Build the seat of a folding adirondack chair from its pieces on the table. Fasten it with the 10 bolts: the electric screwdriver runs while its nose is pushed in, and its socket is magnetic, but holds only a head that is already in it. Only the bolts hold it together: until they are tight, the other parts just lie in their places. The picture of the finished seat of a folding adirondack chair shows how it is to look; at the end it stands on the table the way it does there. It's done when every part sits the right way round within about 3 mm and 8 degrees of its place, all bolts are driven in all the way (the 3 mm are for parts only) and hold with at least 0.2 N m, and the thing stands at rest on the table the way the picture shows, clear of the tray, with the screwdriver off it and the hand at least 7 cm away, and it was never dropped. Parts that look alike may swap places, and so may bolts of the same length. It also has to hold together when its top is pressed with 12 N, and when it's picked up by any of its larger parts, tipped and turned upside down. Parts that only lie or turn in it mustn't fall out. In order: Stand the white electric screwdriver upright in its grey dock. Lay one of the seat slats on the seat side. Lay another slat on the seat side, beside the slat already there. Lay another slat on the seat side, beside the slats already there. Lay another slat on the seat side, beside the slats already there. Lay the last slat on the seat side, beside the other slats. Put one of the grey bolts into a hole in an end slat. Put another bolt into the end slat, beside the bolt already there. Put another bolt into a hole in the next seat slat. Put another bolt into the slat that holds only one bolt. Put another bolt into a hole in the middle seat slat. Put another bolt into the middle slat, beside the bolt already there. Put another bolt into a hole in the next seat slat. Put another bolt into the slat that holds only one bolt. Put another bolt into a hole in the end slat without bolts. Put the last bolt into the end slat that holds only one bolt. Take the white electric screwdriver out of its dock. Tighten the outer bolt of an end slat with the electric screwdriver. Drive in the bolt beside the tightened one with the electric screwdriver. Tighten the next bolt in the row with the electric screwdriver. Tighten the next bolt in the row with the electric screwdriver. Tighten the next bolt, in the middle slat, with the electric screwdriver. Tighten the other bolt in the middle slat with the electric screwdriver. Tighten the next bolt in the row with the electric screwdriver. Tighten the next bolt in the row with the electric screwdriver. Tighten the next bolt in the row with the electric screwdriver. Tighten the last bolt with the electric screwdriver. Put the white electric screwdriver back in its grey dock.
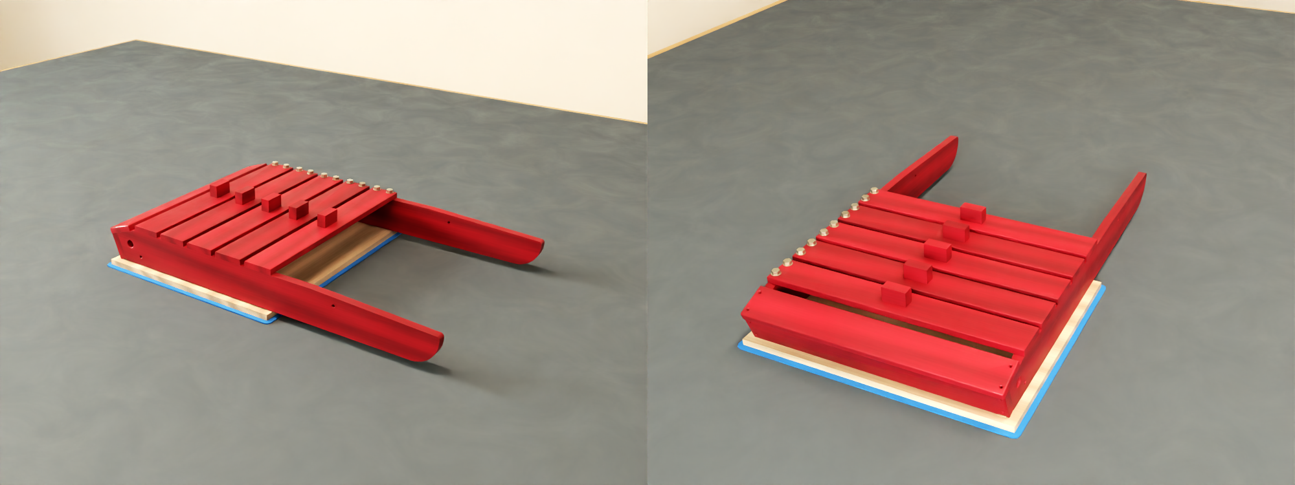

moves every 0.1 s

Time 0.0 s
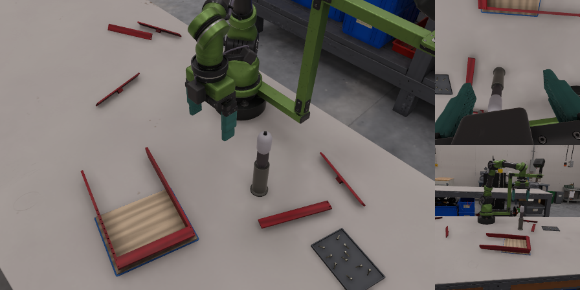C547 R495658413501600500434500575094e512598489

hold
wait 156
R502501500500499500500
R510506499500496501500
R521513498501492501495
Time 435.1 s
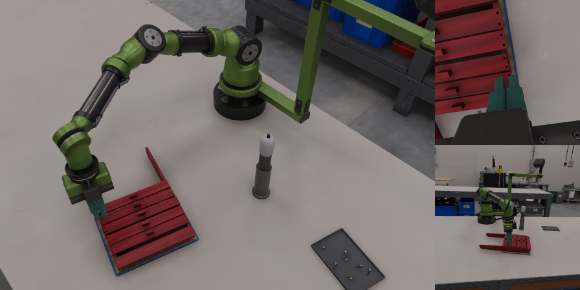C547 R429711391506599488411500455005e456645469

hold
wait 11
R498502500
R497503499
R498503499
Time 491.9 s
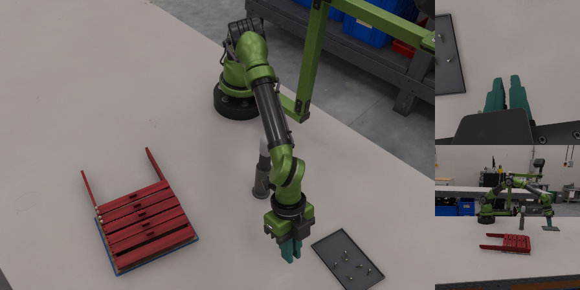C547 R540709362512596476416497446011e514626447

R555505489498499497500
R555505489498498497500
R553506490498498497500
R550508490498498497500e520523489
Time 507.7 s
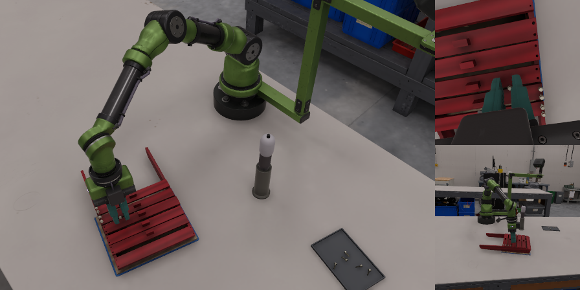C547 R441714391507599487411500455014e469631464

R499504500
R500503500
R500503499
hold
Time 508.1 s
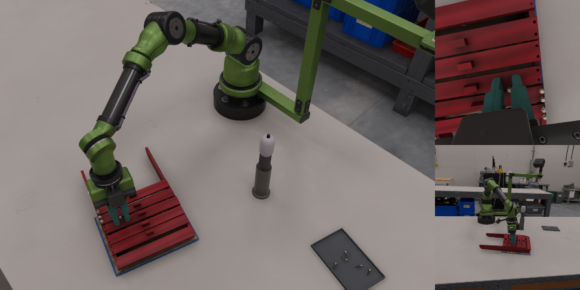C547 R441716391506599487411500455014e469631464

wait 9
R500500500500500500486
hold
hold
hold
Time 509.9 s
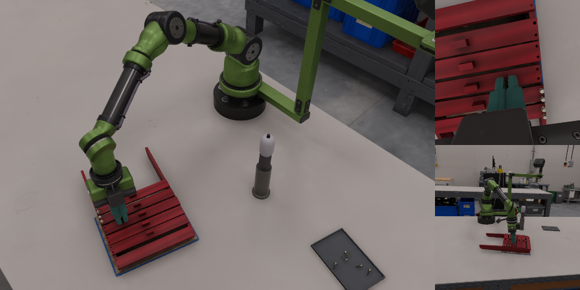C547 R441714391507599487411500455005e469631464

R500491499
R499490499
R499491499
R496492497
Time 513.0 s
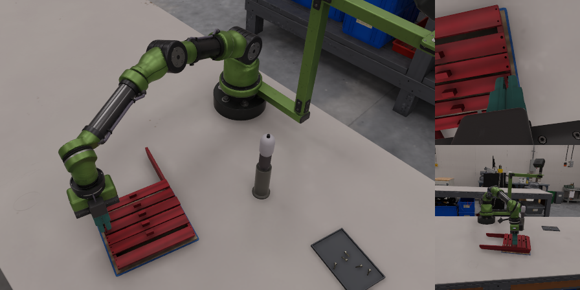C547 R433712384504600493411501455005e469644455

hold
R500502500
R500501499
R500501499
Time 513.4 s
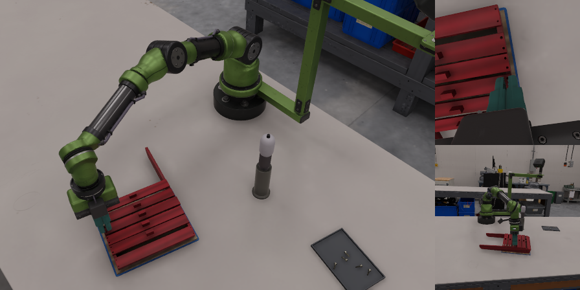C547 R433713384504600493411500455005e469644455

R501501500
hold
R500501500
R499501500
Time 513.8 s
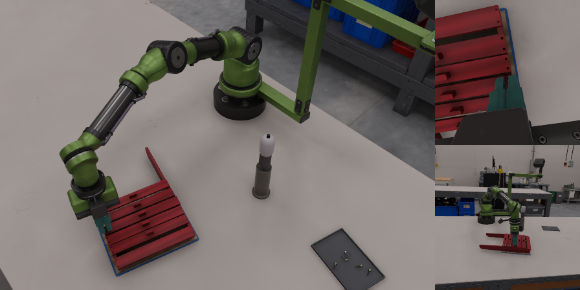C547 R433713384504600493411500455005e469644455

hold
R500501500
hold
hold
R500502501
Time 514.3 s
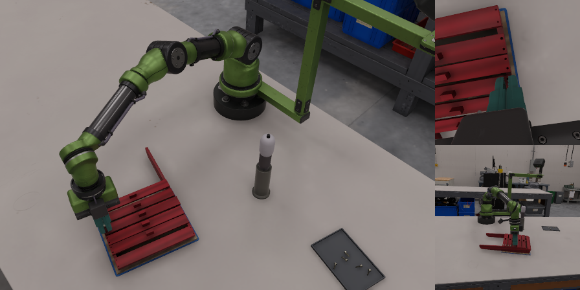C547 R433713384504600493411500455005e469644455

R500503500
R499504500
R499505500
R499506500
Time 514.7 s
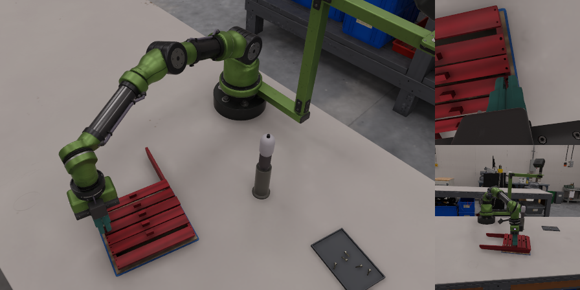C547 R432713384504600492411500455005e469644454

R500500500
hold
hold
hold
hold
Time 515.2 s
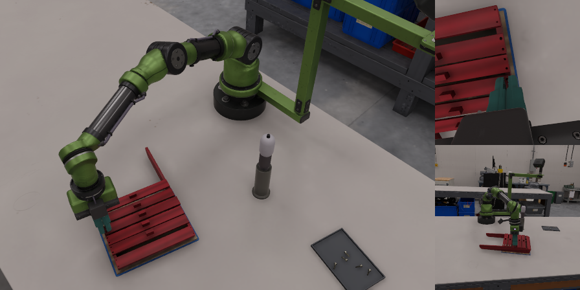C547 R432713384504600493411500455005e469645454

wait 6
R500499501
hold
R500499501
hold
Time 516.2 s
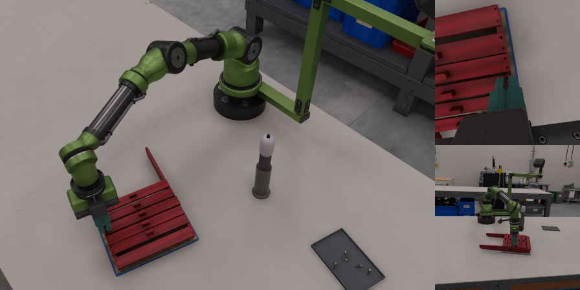C547 R433713384504600493411500455005e469644455

R500500500
R500501500
R500502500
R500501499
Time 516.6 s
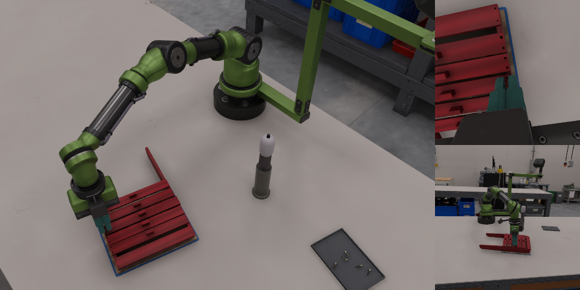C547 R432713384504600493411500455005e469644455

R500501499
hold
hold
R501500501
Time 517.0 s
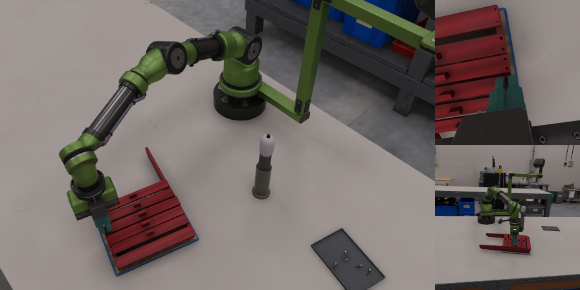C547 R433713384504600493411500455005e469644454

R500500500
hold
R499501500
R500502500
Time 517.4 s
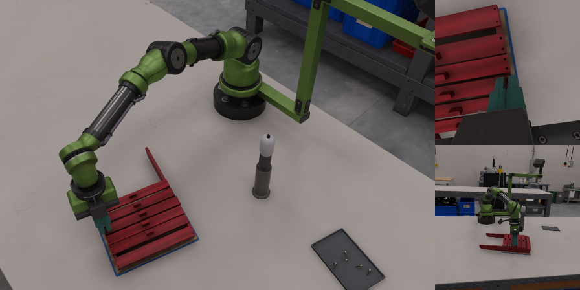C547 R432713384504600493411500455005e469645454

R499502500
R499502500
R499502500
R500503500
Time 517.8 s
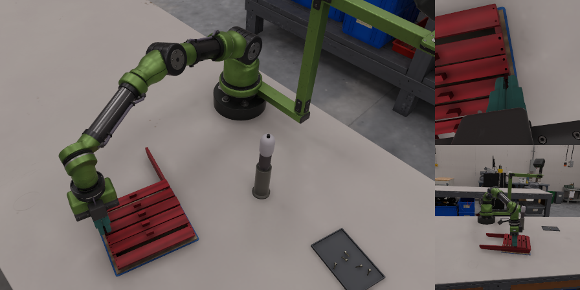C547 R432714384504600493411500455005e469645454

hold
R500502500
R500502499
R499502499
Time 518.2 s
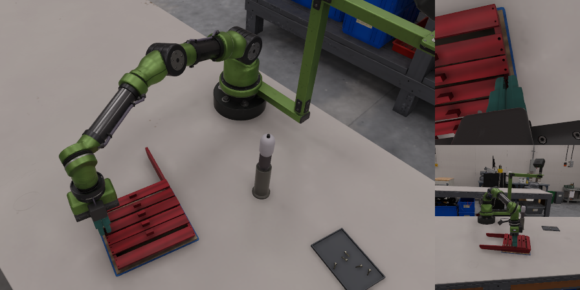C547 R432715384504600493411500455005e469645454

R500502499
hold
R501502500
hold
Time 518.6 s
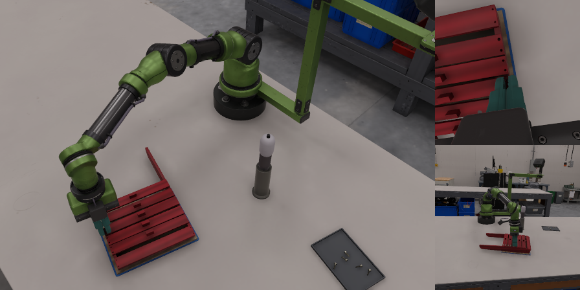C547 R432715384504600493411500455005e469646454

hold
R501502501
hold
R500502501
hold
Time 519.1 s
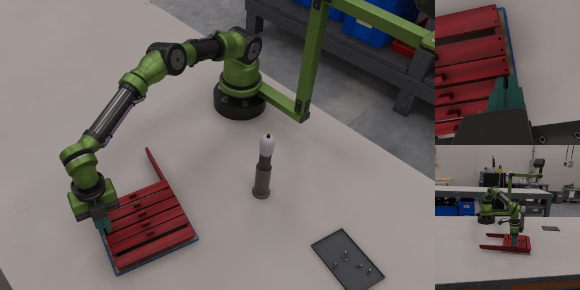C547 R432715384504600492411500455005e469645454

hold
R499501500
hold
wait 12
R500501499
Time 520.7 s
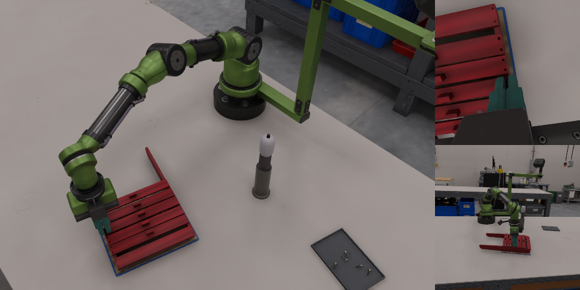C547 R432715384504600493411500455005e469646454

R499501499
R500501499
hold
R501502499
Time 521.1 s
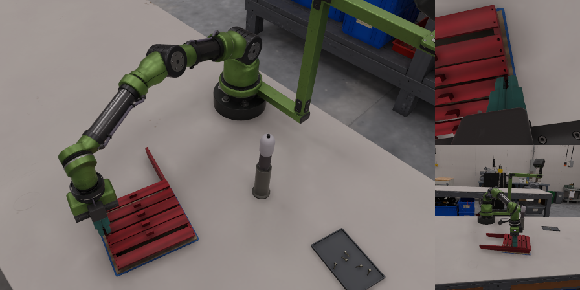C547 R432715384504600493411500455005e469646454

hold
R502502500
hold
R502501501
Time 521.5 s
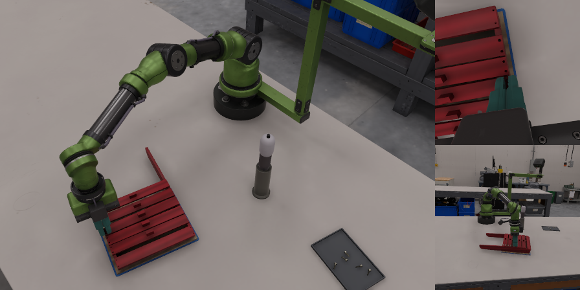C547 R432715384504600493411500455005e469646454

hold
R500502501
R500501502
hold
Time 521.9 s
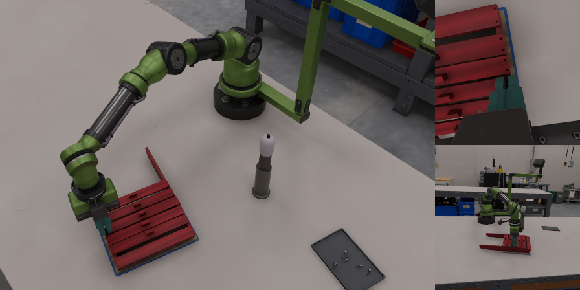C547 R433715384504600493411500455005e469645454

R500502502
R499502501
hold
R499502500
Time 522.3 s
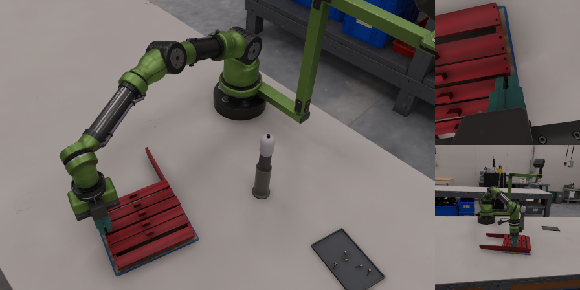C547 R432715385504600493411500455005e469645455

R498502500
hold
R499502499
hold
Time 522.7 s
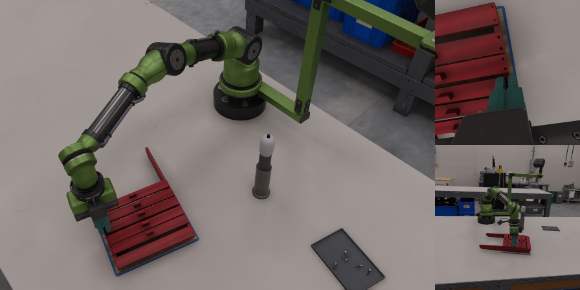C547 R432715384504600493411500455005e469645454

R500502498
hold
R500501498
hold
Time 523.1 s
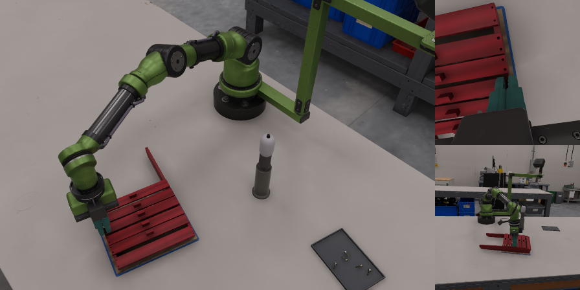C547 R432715384504600493411501455005e469646454

R501500499
R501500500
hold
hold
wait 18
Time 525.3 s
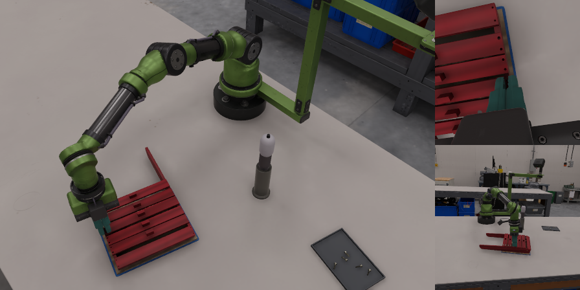C547 R432715384504600493411500455005e469645454

hold
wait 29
R501500500500500500514
R501500500500500500506
hold
